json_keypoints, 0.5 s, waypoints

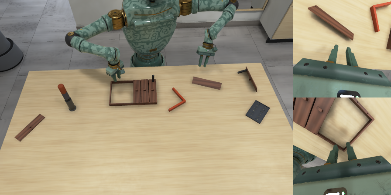R 435 -332 118, 1 0 -100, 57 -82 0, 26. L 471 252 94, 39 -28 -88, -27 -95 18, 26. Base. Camera 1363 -399 1190, -55 16 -82, 29 96 -1
{"right": {"points": [434.6, -332.3, 238.4, 422.0, -313.0, 118.4, 448.6, -350.9, 118.4]}, "left": {"points": [424.9, 285.5, 199.2, 465.2, 230.7, 97.8, 477.5, 273.9, 89.6]}, "base": [0.0, 0.0, 0.000]}

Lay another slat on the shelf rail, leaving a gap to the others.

{"right": {"points": [434.0, -332.2, 238.8, 421.6, -312.8, 118.8, 448.3, -350.8, 118.9]}, "left": {"points": [413.2, 297.4, 167.7, 489.2, 234.7, 95.7, 473.2, 265.6, 66.2]}, "base": [-0.1, 0.1, 0.000]}
